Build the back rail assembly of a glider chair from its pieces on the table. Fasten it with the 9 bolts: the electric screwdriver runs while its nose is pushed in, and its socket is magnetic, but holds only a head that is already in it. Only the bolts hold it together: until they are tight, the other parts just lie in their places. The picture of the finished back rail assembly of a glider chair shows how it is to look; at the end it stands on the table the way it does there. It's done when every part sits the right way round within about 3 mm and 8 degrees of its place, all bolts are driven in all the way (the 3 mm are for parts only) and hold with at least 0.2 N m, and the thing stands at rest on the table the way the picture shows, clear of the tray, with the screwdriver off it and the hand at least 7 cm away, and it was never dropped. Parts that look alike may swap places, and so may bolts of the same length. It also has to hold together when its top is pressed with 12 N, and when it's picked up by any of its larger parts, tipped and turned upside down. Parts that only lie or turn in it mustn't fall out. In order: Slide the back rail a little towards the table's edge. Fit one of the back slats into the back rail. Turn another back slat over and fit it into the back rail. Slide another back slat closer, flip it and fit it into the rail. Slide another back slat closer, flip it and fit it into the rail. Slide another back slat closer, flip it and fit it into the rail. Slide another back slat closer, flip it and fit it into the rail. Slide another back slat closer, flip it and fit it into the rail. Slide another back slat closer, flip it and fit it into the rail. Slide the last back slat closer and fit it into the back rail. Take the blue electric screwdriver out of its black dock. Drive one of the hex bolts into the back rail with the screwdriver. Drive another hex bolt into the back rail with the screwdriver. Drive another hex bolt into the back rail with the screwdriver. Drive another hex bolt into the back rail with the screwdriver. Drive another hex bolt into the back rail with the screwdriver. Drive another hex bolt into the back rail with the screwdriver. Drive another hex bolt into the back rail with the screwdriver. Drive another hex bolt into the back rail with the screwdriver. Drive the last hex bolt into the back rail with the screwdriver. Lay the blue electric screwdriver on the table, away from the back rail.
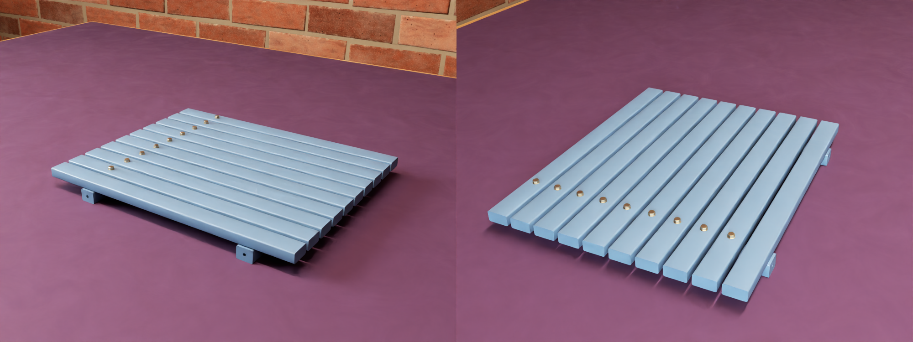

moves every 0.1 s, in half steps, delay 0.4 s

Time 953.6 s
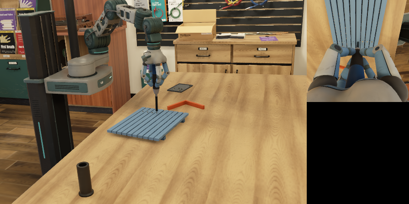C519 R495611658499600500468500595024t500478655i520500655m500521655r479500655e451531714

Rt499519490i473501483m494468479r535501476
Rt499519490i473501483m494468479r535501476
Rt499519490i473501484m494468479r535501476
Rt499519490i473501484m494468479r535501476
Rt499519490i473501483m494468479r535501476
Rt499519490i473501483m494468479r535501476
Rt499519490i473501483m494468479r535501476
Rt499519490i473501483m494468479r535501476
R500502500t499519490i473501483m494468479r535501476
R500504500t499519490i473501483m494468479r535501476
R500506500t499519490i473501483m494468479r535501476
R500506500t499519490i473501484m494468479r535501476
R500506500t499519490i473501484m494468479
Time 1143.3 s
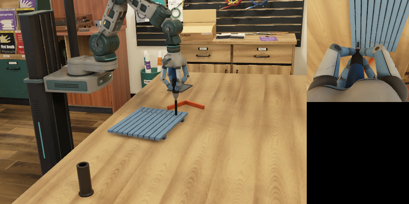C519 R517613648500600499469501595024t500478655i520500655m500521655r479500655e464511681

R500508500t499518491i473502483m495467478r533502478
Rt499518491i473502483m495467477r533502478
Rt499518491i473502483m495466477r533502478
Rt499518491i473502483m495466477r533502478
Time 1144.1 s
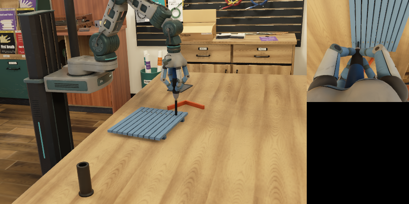C519 R517614648500600499469501595024t500478655i520500655m500521655r479500655e464511680

Rt499518490i473502483m495467477r533502478
R501508502t499518491i473502483m495467478r533502478
Rt499518491i473502483m495467478r532502478
Rt499518491i473502483m495467478r533502478
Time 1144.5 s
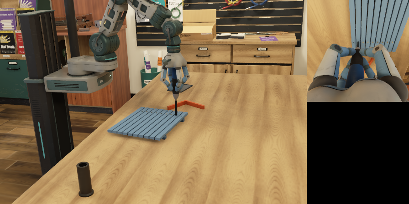C519 R517614648501600499469501595024t500478655i520500655m500521655r479500655e464511680

Rt499518491i473502483m495467478r533502478
Rt499518491i473502483m495467478r533502478
Rt499518491i473502483m495467478r533502478
R498508501t499518491i473502483m495467478r533502478
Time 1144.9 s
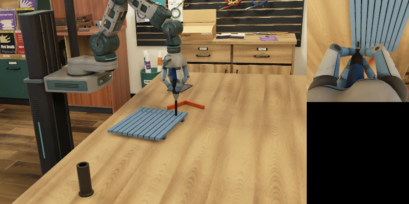C519 R517614648501600499469501595024t500478655i520500655m500521655r479500655e464511680

Rt499518491i473502483m495467478r533502478
Rt499518490i473502483m495467478r531502479
Rt499518490i473502483m495468478r532502478
Rt499518490i473502483m495468478r533502478
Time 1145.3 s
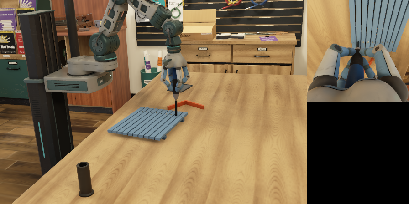C519 R517614648501600499469501595024t500478655i520500655m500521655r479500655e464511680

Rt499518491i473502483m495467478r533502478
Rt499518491i473502483m495467478r532502479
Rt499518491i473502483m495467478r532502479e493504479
Rt499518491i473502483m495467478r532502478
Rt499518491i473502483m495467478r533502478
R501506508496500501500t499518490i473502483m495468478r532502478
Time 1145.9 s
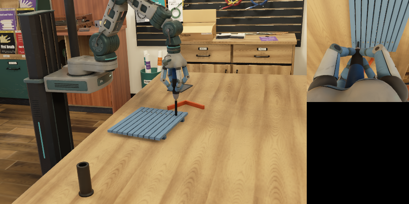C519 R517614648501600499469501595024t500478655i520500655m500521655r479500655e464511680

R504508526482500504500t499518490i473502483m495468478r532502478
R504508539472500503500t499518491i473502483m495467478r532502478
R504508545468500504500t499518491i473502483m495467478r532502478
R504508539470500504500t499518491i473502483m495467478r533502478
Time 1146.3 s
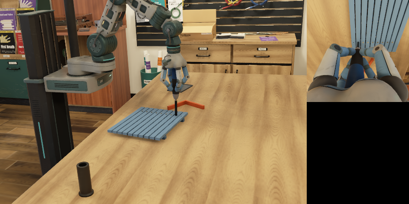C519 R517614648500600499469501595024t500478655i520500655m500521655r479500655e463511678

R502506527478500503500t499518491i473502483m495467478r533502478
R502502518486500502500t499518491i473502483m495467478r533502478
R499500509492500502500t499518491i473502483m495467478r533502478
R500498506494500502500t499519491i473502483m495467478r533502478
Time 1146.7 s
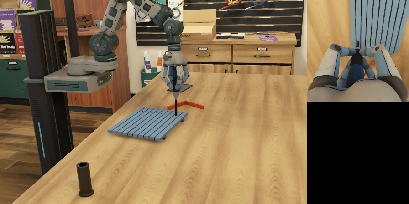C519 R518615655498598480469519593024t500478655i520500655m500521655r479500655e464509688

R501496504t499519490i473502483m495467477r533502478
R501492502t499519490i473502483m495467477r533502477
R500488500t499519490i473502483m495467477r533502477
R501482502t499519490i473502483m495467477r533502477
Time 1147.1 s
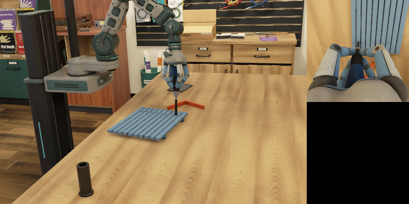C519 R518615658497596471469527591024t500478655i520500655m500521655r479500655e466509695

R501476502t499519491i473502483m495467478r533502478
R501474504500502500500t499519491i473502483m495467478r533502478
R500478513501506497500t499519490i473502483m495467477r533502477
R501482523503510497500t499519490i473502483m495467477r533502477
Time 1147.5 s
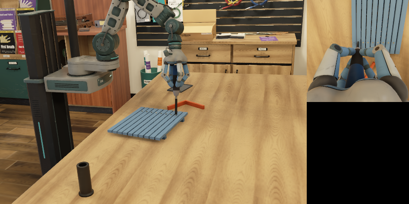C519 R518613658497595470469528591024t500478655i520500655m500521655r479500655e466509695

R503480535503514495500t499519490i473502483m495467477r533502477
R507474546503520495500t499519490i473502483m495467478r533502478
R506470559504526492500t499519490i473502483m495467478r533502478
R510470570505530490500t499519490i473502483m495467478r533502477
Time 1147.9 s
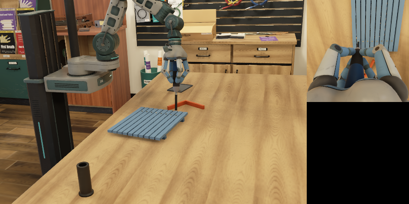C519 R518609660497596470472528592024t500478655i520500655m500521655r479500655e464508696

R512472582507536489500t499519490i473502483m495467477r533502477
R512476591510540491500t499519490i473502483m495467477r533502477
R514480596510542491500t499519490i473502483m495467478r533502478
R512484597508544491500t499519490i473502483m495467478r533502478
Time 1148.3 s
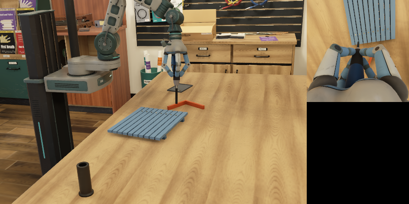C519 R520604671498596473488526596024t500478655i520500655m500521655r479500655e461506701

R514490601508546491500t499519490i473502483m495467478r533502477
R514494601510546491500t499519490i473502483m495467478r533502477
R513500599510544491500t499519490i473502483m495467478r533502477
R512504597508544493500t499519490i473502483m495467478r533502478
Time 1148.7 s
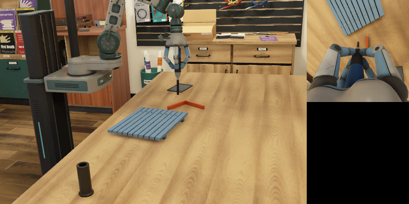C519 R523599690498598479518521596024t500478655i520500655m500521655r479500655e460505709

R513506599509544495500t499519490i473502483m495467478r533502478
R515508598510546493500t499519490i473502483m495467478r533502478
R514514596510546493500t499519490i473502483m495467478r533502477
R514518596509544495500t499519490i473502483m495467478r533502477
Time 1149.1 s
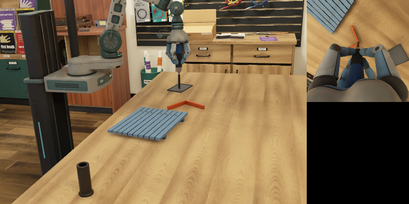C519 R525599711499599486550513586024t500478655i520500655m500521655r479500655e460505717

R514522594510542497500t499519490i473502483m495467478r533502478
R511524585510540497500t499519490i473502483m495467478r533502478
R506524572508534498500t499519490i473502483m495467478r533502478
R507524561506528498500t499519490i473502483m495467478r533502478
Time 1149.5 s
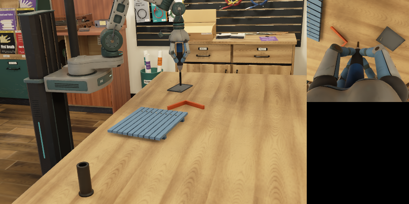C519 R528601732499600492576506565024t500478655i520500655m500521655r479500655e464506726

R508522550506522498500t499519490i473502483m495467478r533502478
R506518538504518499500t499519490i473502483m495467478r533502478
R502514527504514499500t499519490i473502483m495467478r533502478
R502510520504510499500t499519490i473502483m495467478r533502478
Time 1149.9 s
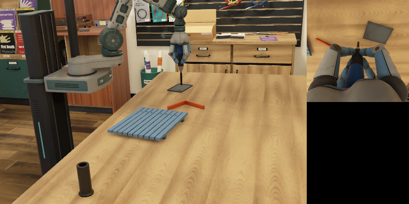C519 R531607750499600497590502543024t500478655i520500655m500521655r479500655e468509734

R501508516502506499500t499519490i473502483m495467478r533502478
R502506512502504499500t499519490i473502483m495467478r533502478
R501504508t499519490i473502483m495467478r533502478
R501500502500502500500t499519490i473502483m495467478r533502478
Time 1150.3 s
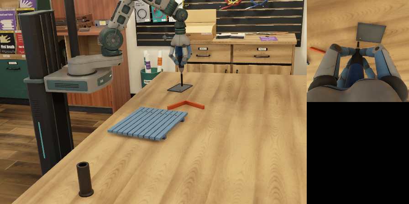C519 R532611757500600500595500531024t500478655i520500655m500521655r479500655e471511739

Rt499519490i473502483m495467478r533502478
Rt499519490i473502483m495467478r533502478
Rt499519490i473502483m495467478r533502478
Rt499519490i473502483m495467478r533502478
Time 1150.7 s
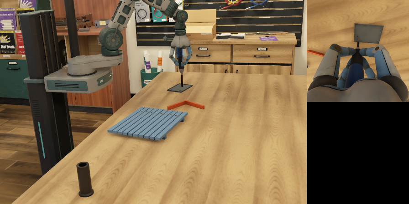C519 R532613760500600501596500528024t500478655i520500655m500521655r479500655e472512740

Rt499519490i473502483m495467478r533502478
Rt499519490i473502483m495467478r533502478
Rt499519489i473502483m495467478r533502477
Rt499519489i473502483m495467478r533502477
Rt499519490i473502483m495467478r533502478
Rt499519490i473502483m495467478r533502478
Rt499519490i473502483m495467478r533502478
Rt499519490i473502483m495467478r533502478
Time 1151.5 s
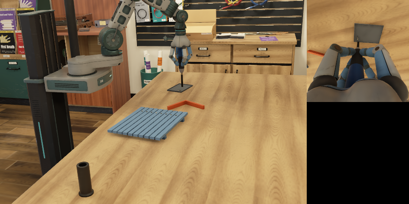C519 R532613760500600501596500528024t500478655i520500655m500521655r479500655e473512740

Rt499519490i473502483m495467478r533502478
Rt499519490i473502483m495467478r533502478
Rt499519490i473502483m495467478r533502478
Rt499519490i473502483m495467478r533502478
Rt499519490i473502483m495467478r533502478
Rt499519490i473502483m495467478r533502478
Rt499519490i473502483m495467478r533502478
Rt499519490i473502483m495467478r533502478
Rt499519490i473502483m495467478r533502478
Rt499519490i473502483m495467478r533502478
Rt499519490i473502483m495467478r533502478
Rt499519490i473502483m495467478r533502478
Rt499519490i473502483m495467478r533502478
Rt499519490i473502483m495467478r533502478
Rt499519490i473502483m495467478r533502478
Rt499519490i473502483m495467478r533502478
Rt499519490i473502483m495467478r533502478
Rt499519490i473502483m495467478r533502478
Rt499519490i473502483m495467478r533502478
Rt499519490i473502483m495467478r533502478
Rt499519490i473502483m495467478r533502478
R496504501t499519490i473502483m495467478r533502478
R490510503t499519490i473502483m495467478r533502478
R487514504499500498500t499519490i473502483m495467478r533502478
R487514504t499519490i472502483m495467478r533502478
R490512501t499519490i472502483m495467478r533502478
R496508499t499519490i472502483m495467478r533502478
R498506501t499519490i472502483m495467478r533502478
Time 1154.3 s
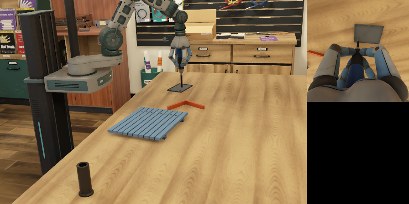C519 R531614760500600500596500528024t500478655i520500655m500521655r479500655e473512740

R498504501t499519490i472502483m495467478r533502478
R500504500t499519490i472502483m495467478r533502478
R499504498t499519490i472502483m495467478r533502478
R500504500500506500500t499519490i472502483m495467478r533502478
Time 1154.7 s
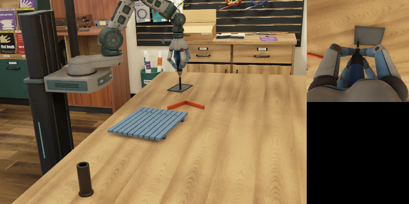C519 R529617761501600500596499528024t500478655i520500655m500521655r479500655e472512741

R498504507500512500500t499519490i472502483m495467478r533502478
R500502513500518500500t499519490i472502483m495467478r532502478
R499502515500520500500t499519490i472502483m495467478r532502479
R499502515500522500500t499519490i472502483m495467478r531502480
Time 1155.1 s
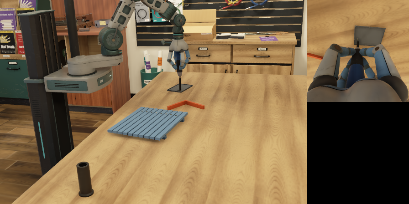C519 R529618761501600500596499528024t500478655i520500655m500521655r479500655e473512741

R499502517500524500500t499519490i472502482m495467478r530502481
R499502517500524500500t499519490i472502482m495467478r530502481
R498502520501526502500t499519490i472502482m495467478r531502480
R498502520503528501500t499519490i472502482m495467478r531502480
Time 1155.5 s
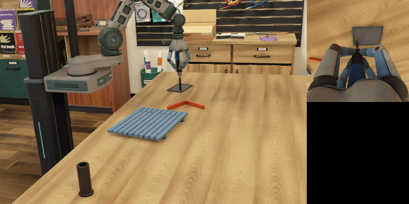C519 R529618763501600500599499517024t500478655i520500655m500521655r479500655e473512743

R499502521502528499500t499519490i472502482m495467478r531502480
R499502521500528500500t499519490i472502482m495467478r530502480
R499502521500528500500t499519490i472502482m496467478r531502480
R499502521502530499500t499519490i472502482m496467478r531502480
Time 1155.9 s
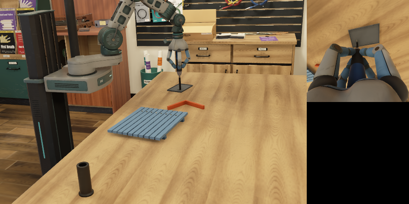C519 R529618766501600499600499499024t500478655i520500655m500521655r479500655e473513745

R499502521502530499500t499519490i472502482m496467478r530502481
R499502521502530499500t499519490i472502482m496467478r530502481
R499502523500530500500t499519490i472502482m496467478r531502480
R499502523500532500500t499519490i472502482m496467478r531502480
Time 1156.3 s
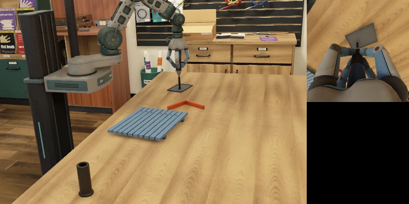C519 R529618770501600499598499479024t500478655i520500655m500521655r479500655e472514748

R499502523503532501500t499519490i472502482m496467478r531501480
R499502521502530499500t499519490i472502482m496467479r530501481
R500502521502530499500t499519490i472502482m496467479r531501481
R500502521502530499500t499519490i472502482m496467478r531501480
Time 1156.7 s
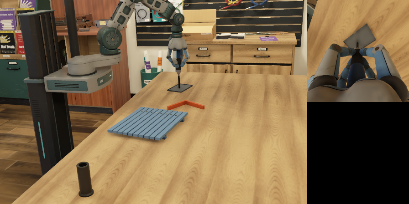C519 R529618775501600499590499457024t500478655i520500655m500521655r479500655e472514752

R499502521500530500500t499519490i471502482m496467478r531501480
R499502521500530500500t499519490i471502482m496467478r531501480
R499502521502528499500t499519490i471501482m496467479r531501480
R500502519502528499500t499519490i471501482m496467479r531501480
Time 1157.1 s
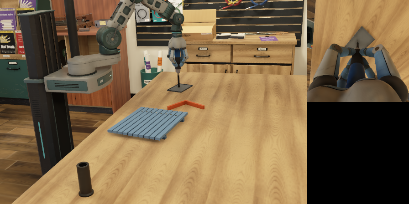C519 R529618779501600499579499438024t500478655i520500655m500521655r479500655e472515755

R502502518502526499500t499519490i471501482m496467479r531501480
R500502519503526501500t499519490i471501482m496467479r531501480
R500502519501524502500t499519490i471501482m496467479r531501480
R499502517500524500500t499520490i471501482m496468479r532501480
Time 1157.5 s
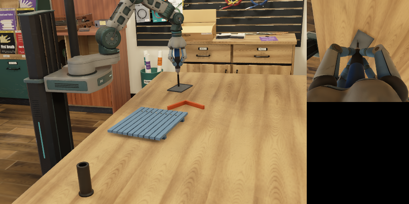C519 R528618783501600499563498423024t500478655i520500655m500521655r479500655e472516758

R499502517502522499500t499520489i471501481m496467478r532501479
R499502515502520499500t499520489i471501481m496467478r531501479
R500502513502518499500t499520489i471501481m496467478r532501479
R499502511500514500500t499520489i471501481m496468478r532501479
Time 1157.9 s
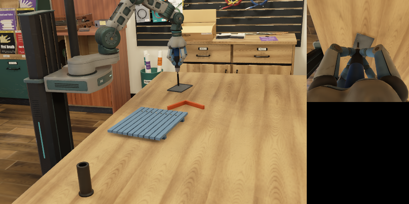C519 R529618787500600499548499412024t500478655i520500655m500521655r479500655e472518760

R499502504t499520489i471501481m496468479r532501479
Rt499520489i471501481m496468479r532501479
R500502500502500499500t499520489i471501481m496468479r532501479
Rt499520489i471501481m496468479r532501479
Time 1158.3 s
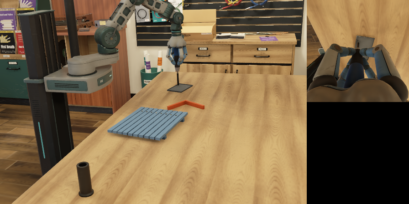C519 R528618790500600499534499406024t500478655i520500655m500521655r479500655e472518762

Rt499520489i471501481m496468479r532501479
Rt499520489i471501481m496468479r532501479
Rt499520489i471501481m496468479r532501479
Rt499520489i471501481m496468479r532501479
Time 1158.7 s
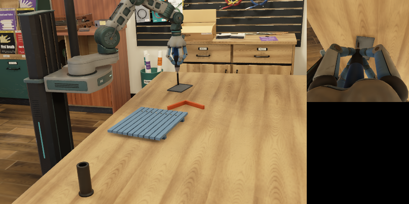C519 R528618791500600498531498405024t500478655i520500655m500521655r479500655e472518763

Rt499520489i471501481m496468479r532501479
Rt499520489i471501481m496468479r532501479
R500502500502502499500t499520489i471501481m496468479r532501479
R499502503502520499500t499520489i471501481m496468479r532501479
R499502504501534502500t499520489i471501481m496468479r531501479
R499500504501526502500t499520489i471501481m496468479r532501479
R501496502500512500500t499520489i471501481m496469479r532501479
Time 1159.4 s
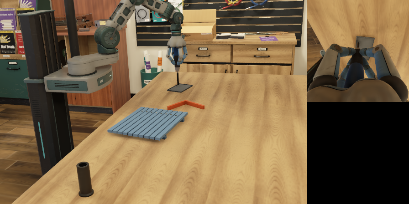C519 R528618791500600498531498405024t500478655i520500655m500521655r479500655e472518763

R499490498t499520489i471501481m496469479r532501479
R499486498502500499500t499520489i471501481m496468479r532501479
R496486489508498498500t499520489i471501481m496468479r532501479
R493490479513496494500t499520489i471501481m496468479r532501479
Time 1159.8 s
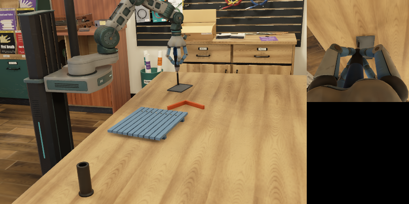C519 R528618791500600498514499401024t500478655i520500655m500521655r479500655e472519763

R487490466522494491500t499520489i471501481m496468479r532501479
R481492456528494489500t499520489i471501481m496468479r532501479
R477498442535492484500t499520489i471501481m496468479r532501479
R472504433542490480500t499520489i471501481m496468479r532501479
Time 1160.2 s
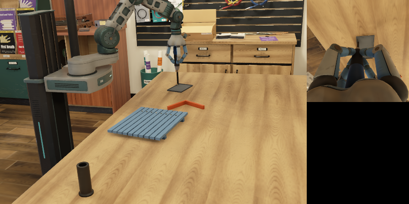C519 R528616791501600500514500401024t500478655i520500655m500521655r479500655e470517762

R467516423549488476500t499520489i471501481m496468479r532501479e484480406
R463526419555488474500t499520489i471501481m496468478r532501479
R465536423556488471500t499519489i471501481m496468478r532501479
R470544426553490470500t499519489i471501481m496468478r532501479
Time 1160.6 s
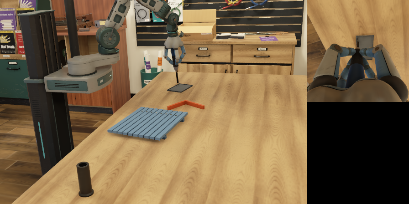C519 R525616783509598519519517403024t500478655i520500655m500521655r479500655e464510749

R475546437548492472500t499519490i471501481m496468479r532501479
R481544447543494476500t499519490i471501481m496468479r532501479
R483540461535494478500t499519490i471501482m496468479r532501480
R488538470528496483500t499519490i471501482m496467479r532501480
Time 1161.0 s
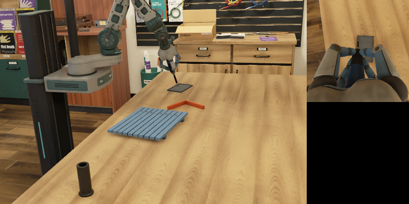C519 R518621768523581554533546418024t500478655i520500655m500521655r479500655e468509727

R489532480521498487500t499519490i471501482m496467479r532501479
R491524486516498491500t499519490i472501482m496467479r533501479
R494516489510498492500t499519490i472501481m496467478r533501478
R495512491507500496500t499519490i472501481m496467478r533501478
